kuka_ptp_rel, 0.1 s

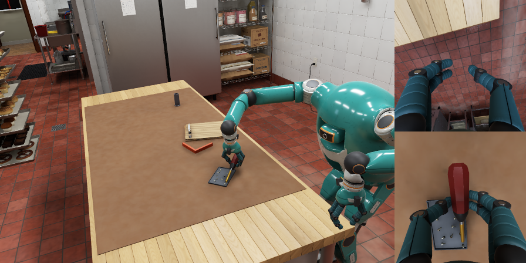R joints 97 54 -73 83 88 -99 -85, 532 -223 807, -19 -19 -96, -71 70 0, 24, tips 0 -21 145, 12 20 146, -12 20 146. L joints 70 105 -47 118 -79 80 -161, 411 399 893, 0 0 -100, -96 27 0, 29, tips 0 24 145, 12 -22 146, -12 -23 146. Torso joints 402. Base. Camera 1093 1001 1669, -26 -85 -45, -94 33 -7

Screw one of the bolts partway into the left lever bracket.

R: PTP_REL {A1 0.22, A2 0.16, A3 0.17, A4 0.15, A5 0.18, A6 -0.32, A7 0.04}
R: GRIP(9.6)
